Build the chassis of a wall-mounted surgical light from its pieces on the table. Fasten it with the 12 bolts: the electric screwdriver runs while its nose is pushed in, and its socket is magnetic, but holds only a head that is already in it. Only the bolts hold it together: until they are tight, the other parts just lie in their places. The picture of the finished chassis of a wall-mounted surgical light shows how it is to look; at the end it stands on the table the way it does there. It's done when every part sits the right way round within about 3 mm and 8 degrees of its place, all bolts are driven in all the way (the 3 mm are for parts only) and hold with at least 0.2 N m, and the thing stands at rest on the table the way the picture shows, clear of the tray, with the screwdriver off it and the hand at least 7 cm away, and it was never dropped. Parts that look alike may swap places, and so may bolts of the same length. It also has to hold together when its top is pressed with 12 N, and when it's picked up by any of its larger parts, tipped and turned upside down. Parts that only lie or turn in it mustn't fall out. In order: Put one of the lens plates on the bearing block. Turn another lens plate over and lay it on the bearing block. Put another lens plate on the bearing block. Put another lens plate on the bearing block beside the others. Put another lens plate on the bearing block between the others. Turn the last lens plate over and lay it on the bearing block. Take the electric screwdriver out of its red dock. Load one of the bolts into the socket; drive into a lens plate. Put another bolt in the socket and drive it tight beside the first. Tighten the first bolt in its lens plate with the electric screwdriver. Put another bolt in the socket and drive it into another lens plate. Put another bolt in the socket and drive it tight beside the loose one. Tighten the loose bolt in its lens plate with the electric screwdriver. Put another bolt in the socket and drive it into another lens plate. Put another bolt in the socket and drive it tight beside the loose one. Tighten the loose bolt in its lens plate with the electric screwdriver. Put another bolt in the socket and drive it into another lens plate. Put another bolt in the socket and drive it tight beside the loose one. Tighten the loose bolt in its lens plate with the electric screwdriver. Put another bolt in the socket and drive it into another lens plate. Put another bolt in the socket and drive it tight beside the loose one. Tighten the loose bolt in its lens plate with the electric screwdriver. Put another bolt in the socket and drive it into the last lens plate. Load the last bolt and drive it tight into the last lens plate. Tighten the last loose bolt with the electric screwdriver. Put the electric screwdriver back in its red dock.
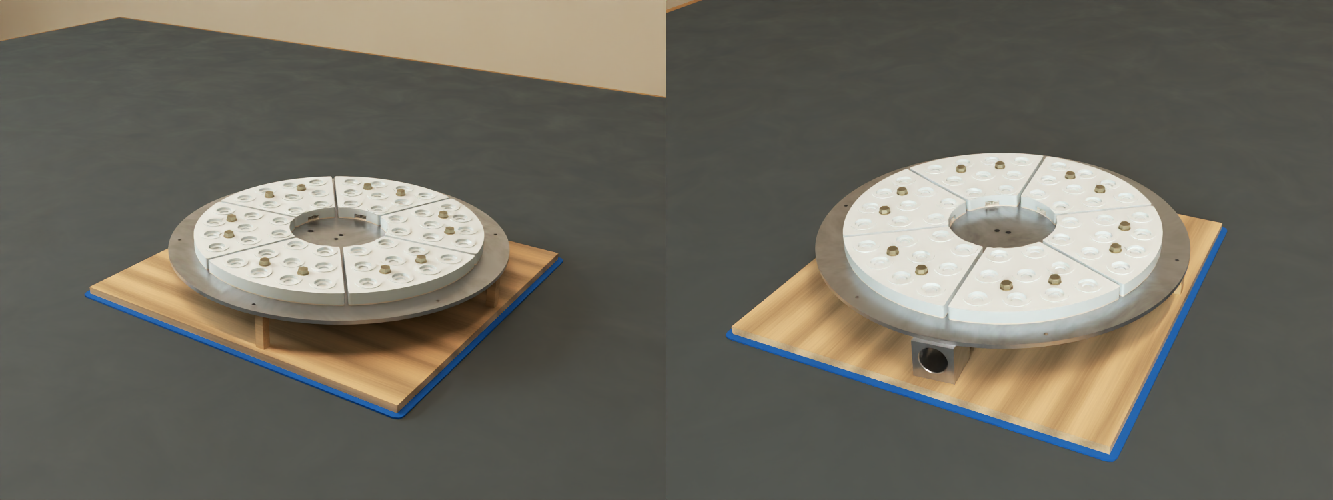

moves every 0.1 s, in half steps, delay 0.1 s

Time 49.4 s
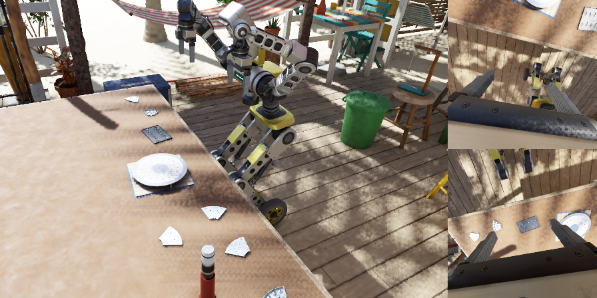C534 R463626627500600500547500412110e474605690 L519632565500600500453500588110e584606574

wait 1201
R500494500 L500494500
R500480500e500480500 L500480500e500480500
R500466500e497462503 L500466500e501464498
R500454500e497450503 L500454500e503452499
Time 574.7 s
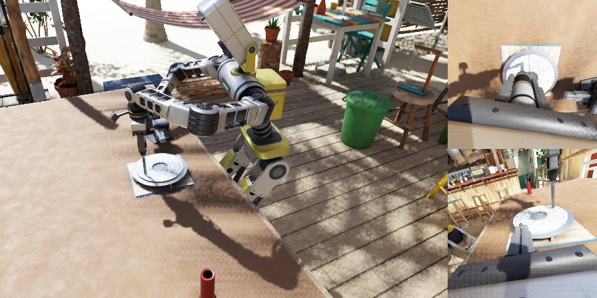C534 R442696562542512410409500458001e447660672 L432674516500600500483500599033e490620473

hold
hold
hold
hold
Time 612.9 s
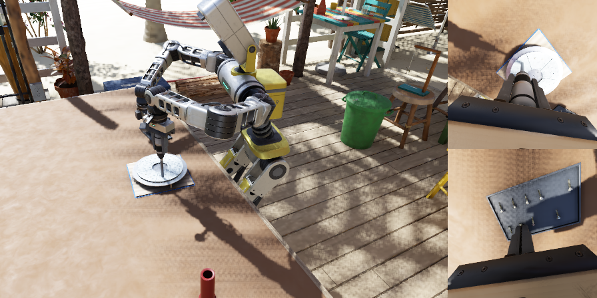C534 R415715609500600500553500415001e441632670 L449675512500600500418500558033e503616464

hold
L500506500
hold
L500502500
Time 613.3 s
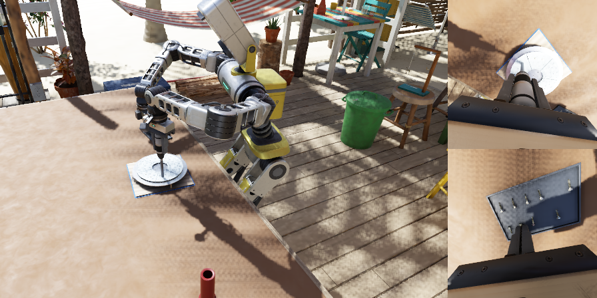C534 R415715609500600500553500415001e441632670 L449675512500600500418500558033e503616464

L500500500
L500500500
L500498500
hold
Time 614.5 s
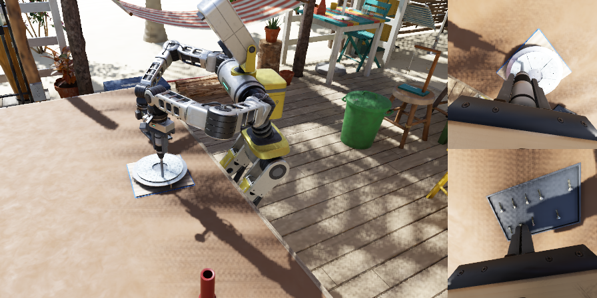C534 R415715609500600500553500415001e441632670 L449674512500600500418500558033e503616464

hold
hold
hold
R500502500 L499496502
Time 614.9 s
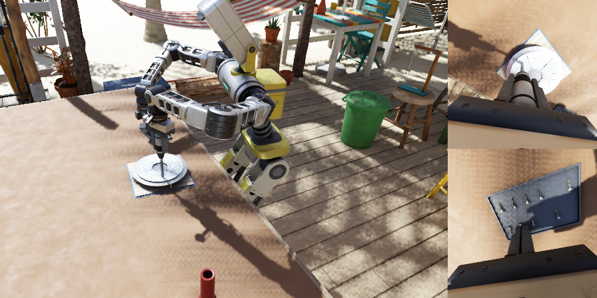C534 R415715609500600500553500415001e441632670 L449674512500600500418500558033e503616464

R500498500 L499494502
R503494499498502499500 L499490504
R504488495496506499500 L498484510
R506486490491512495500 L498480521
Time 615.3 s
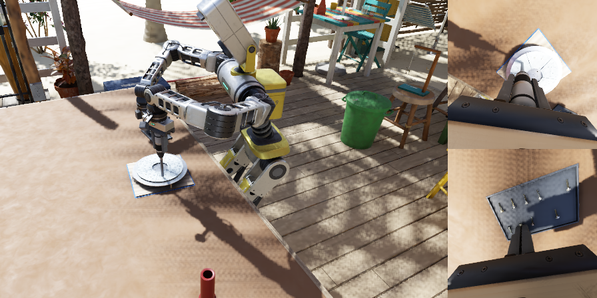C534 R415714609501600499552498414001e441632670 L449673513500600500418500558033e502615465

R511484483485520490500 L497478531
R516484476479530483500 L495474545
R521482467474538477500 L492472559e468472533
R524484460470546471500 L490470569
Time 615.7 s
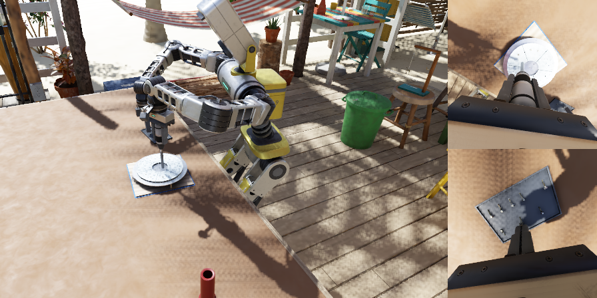C534 R419710603511598483531480407001e443633674 L448667523500600500418500558033e497611470

R529484453466552465500 L491470580
R531484452465554458500 L490470586
R532484450466552455500e512522518 L490470586
R529482451468550449500 L491474580e464476561
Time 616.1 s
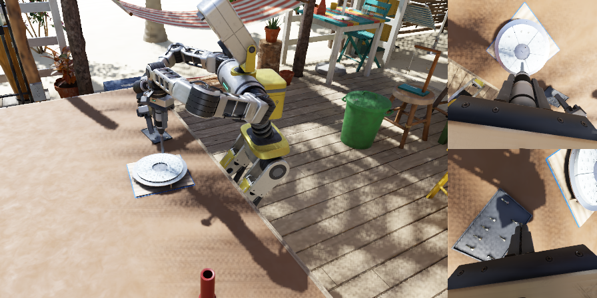C534 R425707593526584452483455412001e446638678 L445661541500600500418500558033e487606482

R529480451470548444500 L489480573
R529480453472542440500 L487484566
R529480451475538437500 L491490557
R529480451476534435500 L492496542
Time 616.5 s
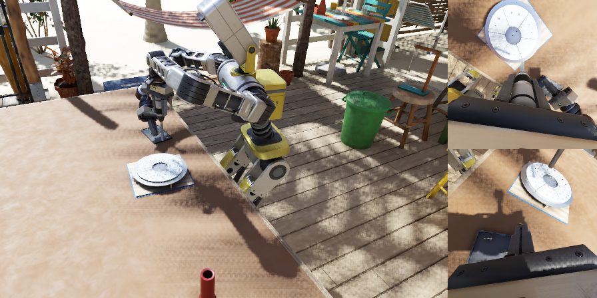C534 R432702582537556426436458436001e448646679 L443658556500600500418500558033e480603494

R529480453478528436500 L493500529
R527480457481522439500 L495502519
R525482456482516446500e498534484 L496502509
R525486456486512458500 L499502504
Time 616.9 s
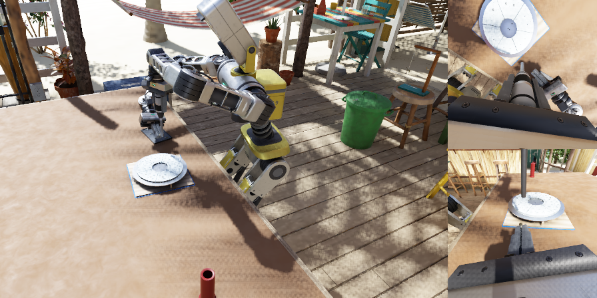C534 R437698572542525413413486454001e448654676 L442658561500600500418500558033e478603498

R521490461489508468500
R519492469493506478500
R515494473496504488500
R510496480
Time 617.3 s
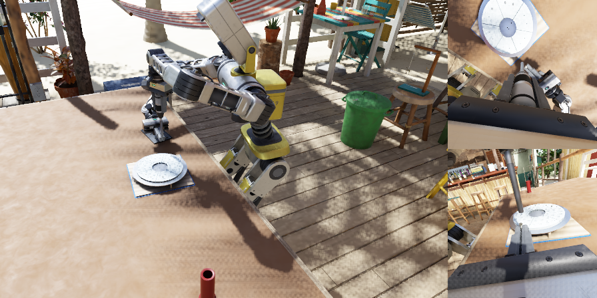C534 R442696564541513410409500458001e447659673 L442658561500600500418500558033e478603498

R506500485
R505500491
hold
R500500500501500498500
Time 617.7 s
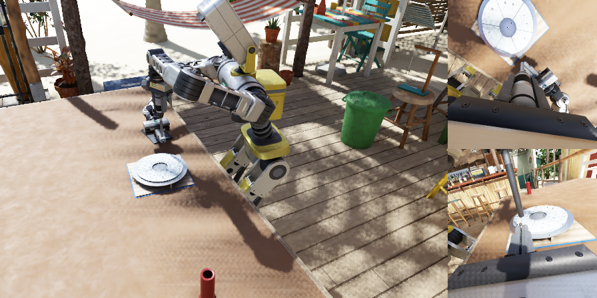C534 R443696562541512410409500458001e447660672 L442658561500600500418500558033e478603498

hold
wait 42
L499498502
L500502504
L501504509
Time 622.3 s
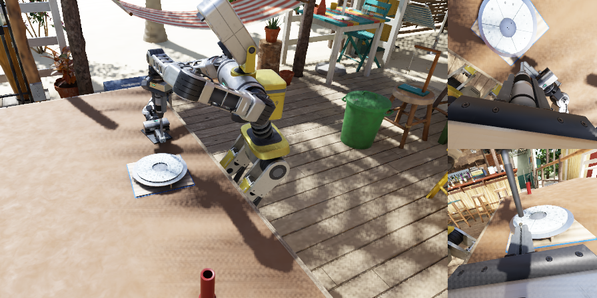C534 R442696562541512410409501458001e447660672 L442659561500600500418500558033e478603498

L502508511
L501508509
L500506504
L501504503
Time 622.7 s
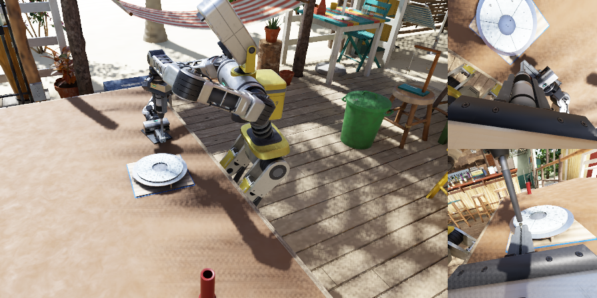C534 R442696562541512410409501458001e447660672 L442660563500600500418500558033e477604500

L502504501
L500504500
L500506500
L500508500
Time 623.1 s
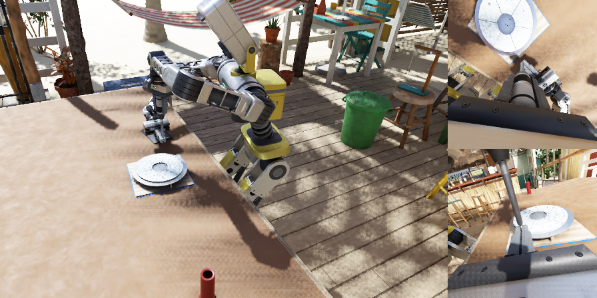C534 R442696562541513410409501459001e447660672 L442661563500600500418500558033e477604500

L500510500
L500512500
L500512500e500498500
L500512500
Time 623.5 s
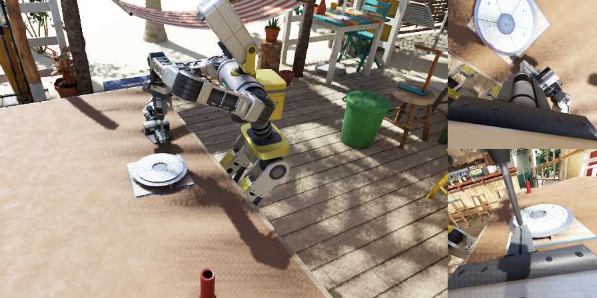C534 R442697562541513410409501459001e447660672 L442663563500600500418500558033e476604500

hold
hold
L500502500
L500500500
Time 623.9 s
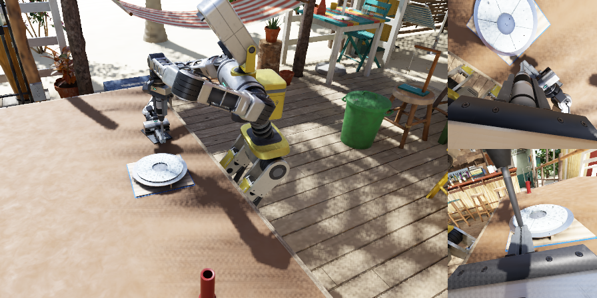C534 R442697562541513410409501459001e447660672 L442663563500600500418500558033e477604500

L500498500
hold
hold
L500502500
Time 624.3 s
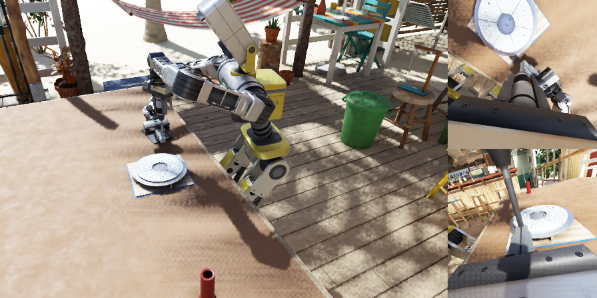C534 R442696562541513410409501458001e447660672 L442663563500600500418500558033e477604500

hold
hold
hold
hold
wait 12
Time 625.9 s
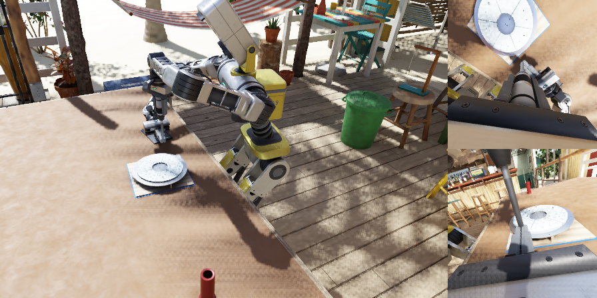C534 R442696562541513410409501458001e447660672 L442663563500600500418500558033e477604500

hold
R500498500500500500514
R500498500500500500508
hold
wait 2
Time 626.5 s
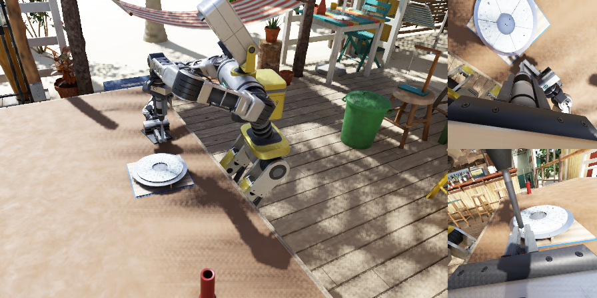C534 R442696562541513410409501458010e447660672 L442663563500600500418500558033e477604500

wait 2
R498502506
R496502511499500502500
R491504518500498506500 L503498497
R486506525504496512500 L506496490
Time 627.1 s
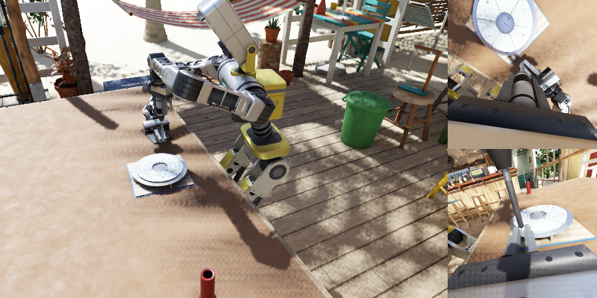C534 R442696564541513410409499458009e447659673 L442663563500600501418499558033e477604499

R481508531508496523500 L508496479
R479508537510492534500 L508496473
R475510544512486546500 L511496461
R471512549515482555500e497452514 L516498448
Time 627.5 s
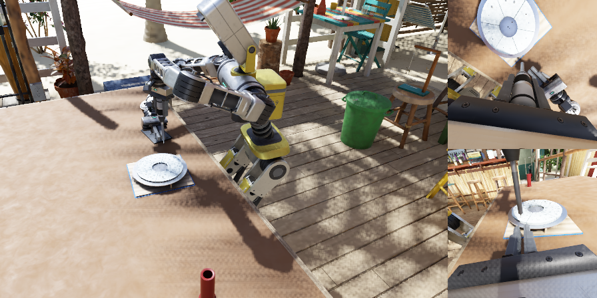C534 R438698571542527413413484453007e448653677 L444663558500600500418500558033e479604494

R467516552520476564500 L519502434
R465516553523470569500 L518504425
R462516554525464568500 L518506419
R461514558529460565500 L520508415e552510438
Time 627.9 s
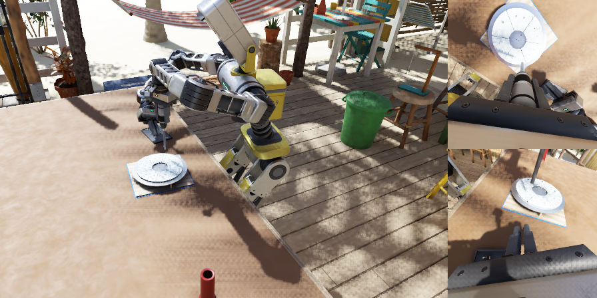C534 R430701583536559428440455433007e447643679 L447663543500600501418500558033e488607481

R461512558530454561500 L520510415
R461512558532450557500 L518508419
R461512558534446552500 L515512427
R462510558533444547500 L513512439
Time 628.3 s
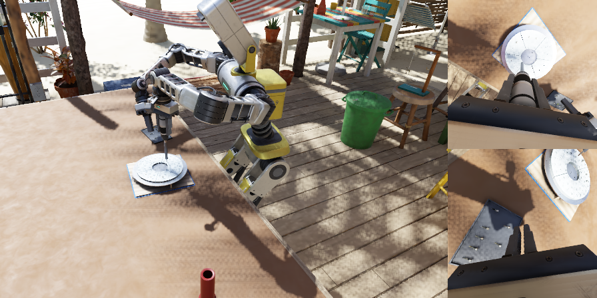C534 R421704596524586456491457410007e446636677 L452666525500600500418500558033e499611469

R463508557534444541500e488472482 L510512452
R465510551534448535500 L507512464
R471514542530456527500 L504512478
R478516534525464518500 L502510488
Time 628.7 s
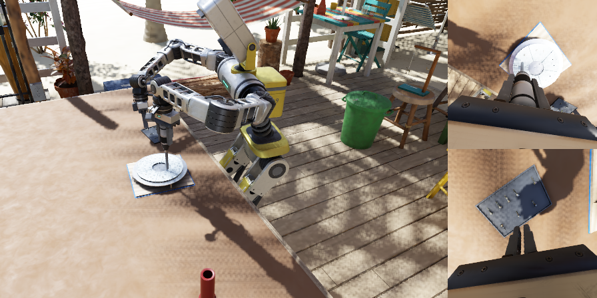C534 R413707608508599486538484409007e444631674 L454669515500600500418500558033e505613464

R484512526518474514500 L501504496
R489510517513482509500 L500502500
R495510509
R497508503502498501500
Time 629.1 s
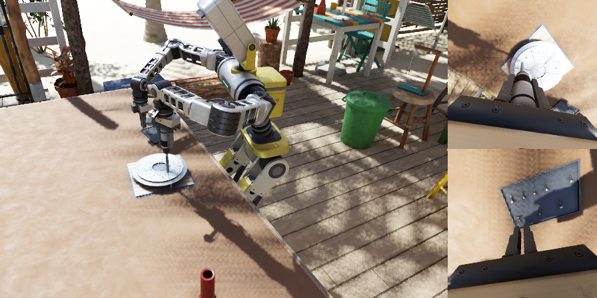C534 R410709613500600499555499416007e443631672 L454670514500600500418500558033e505613464

R500506500
hold
hold
hold
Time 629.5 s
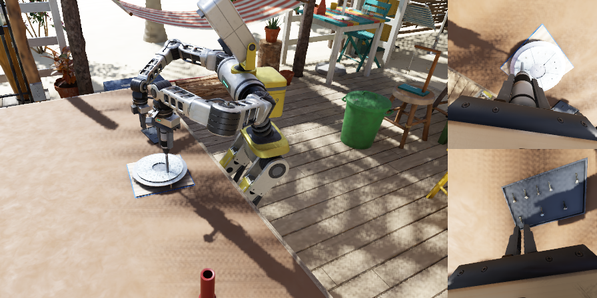C534 R410710613500600500555500416007e442631672 L454670515500600500418500558033e505613464

hold
hold
hold
hold
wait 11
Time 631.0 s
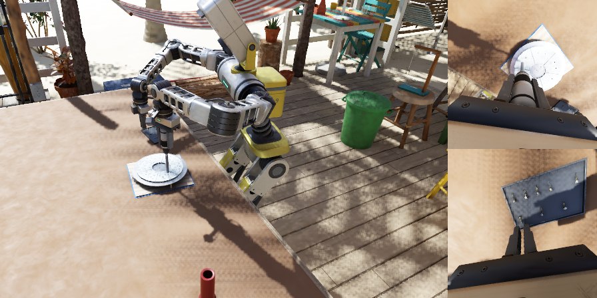C534 R410710613500600500555499416007e443631672 L454670515500600500418500558033e505613464

hold
hold
hold
hold
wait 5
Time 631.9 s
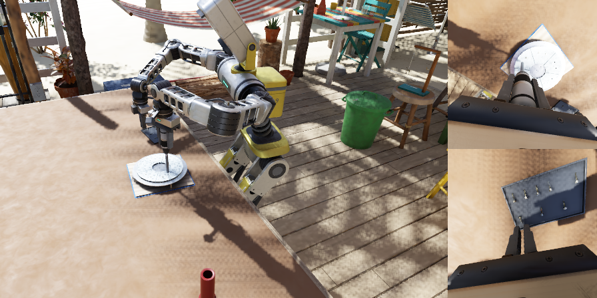C534 R410710613500600500555499416007e443631672 L454670515500600500418500558033e505613464

hold
hold
hold
hold
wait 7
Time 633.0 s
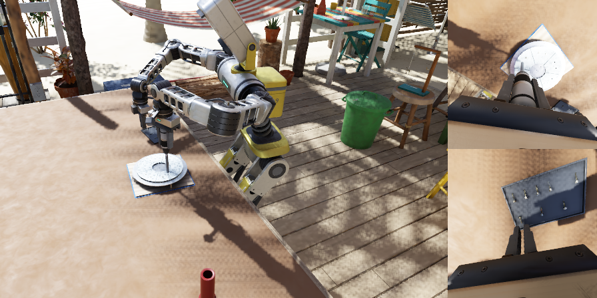C534 R410710613500600500555499416007e443631672 L454670515500600500418500558033e505613464

hold
hold
hold
hold
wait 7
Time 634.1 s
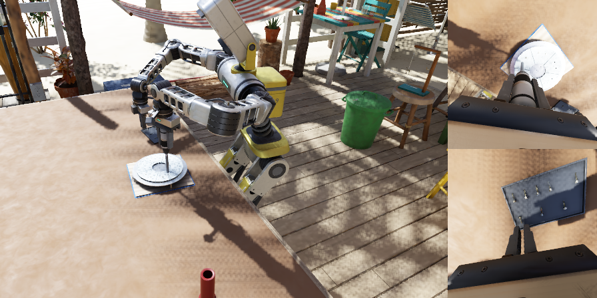C534 R410710613500600500555499416007e443631672 L454670515500600500418500558033e505613464

hold
hold
hold
hold
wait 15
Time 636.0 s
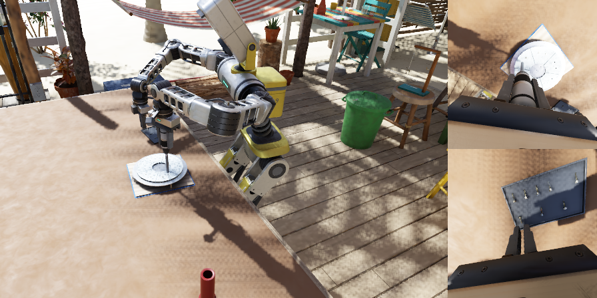C534 R410710613500600500555499416007e443631672 L454670515500600500418500558033e505613464

hold
hold
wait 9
R500500500502498501500 L502500501
R502502501 L503500503
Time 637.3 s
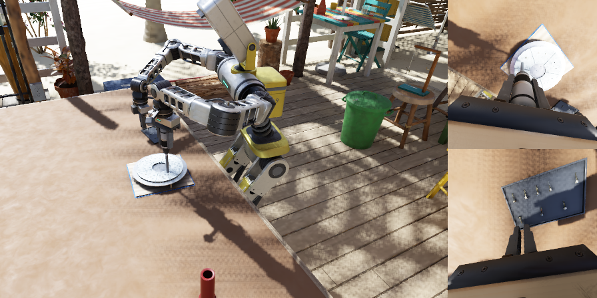C534 R410710613500600500555500416007e442631672 L454670515500600500418500558033e505613464

R504506501500496500500 L503500503
R506510502 L505502504
R507510503500496500500 L503504503
R507510503500494500500 L502504501
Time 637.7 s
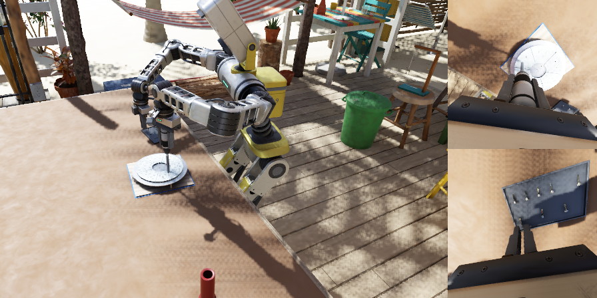C534 R411712613500600500557500418007e443632672 L455671515500600500418500558033e505613464

R506512502
R504512501500498500500 L500502500
R503510499 L500502500
R501508498 L500504500
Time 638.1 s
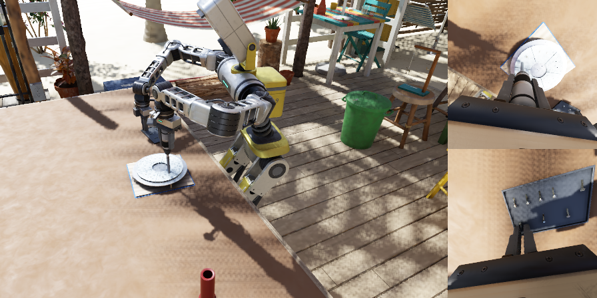C534 R412714613500600500559500419007e443633672 L455672515500600500418500558033e505614464

R500506500 L500504500
R500504500
R500504500 L500502500
R498502499500500500493 L500502500
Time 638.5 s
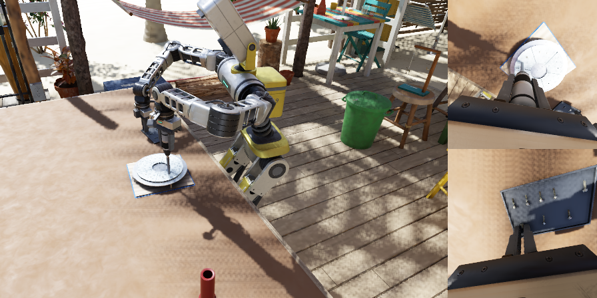C534 R412715613500600500559500419007e442633672 L455673515500600500418500558033e505614463

L500502500
R500502500 L500502500
L500504500
L500504500
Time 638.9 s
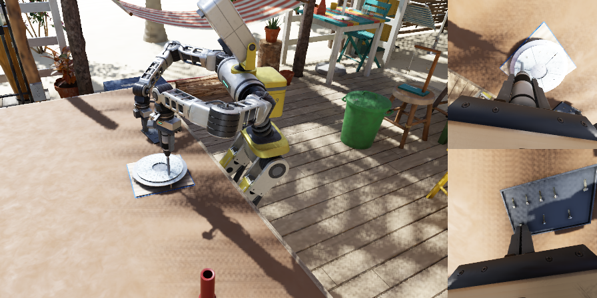C534 R412715613500600500559500419001e442633672 L455674515500600500418500558033e505614463

L500506500
L500510500
L500510500
hold
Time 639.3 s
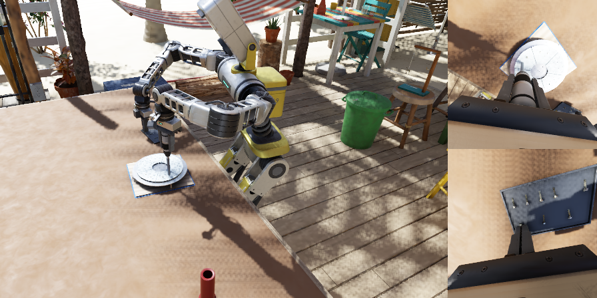C534 R412715613500600500559500419001e442633672 L455674515500600500418500558033e505615463

hold
hold
hold
hold
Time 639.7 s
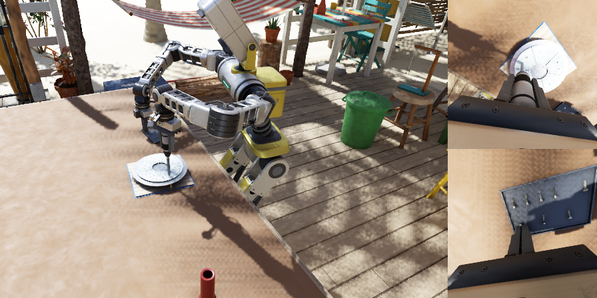C534 R412715613500600500559500419001e442633672 L455674515500600500418500558033e505615463

hold
hold
hold
hold
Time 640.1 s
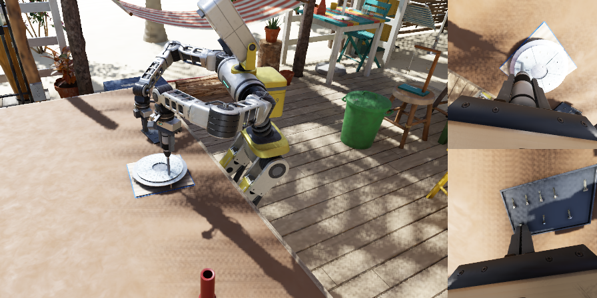C534 R412715613500600500559500419001e442633672 L455674515500600500418500558033e505615463

hold
hold
hold
L500506500
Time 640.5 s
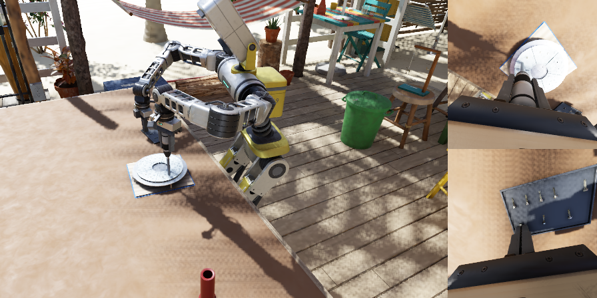C534 R412715613500600500559500419001e442633672 L455674515500600500418500558033e505615463

hold
L500508500
hold
hold
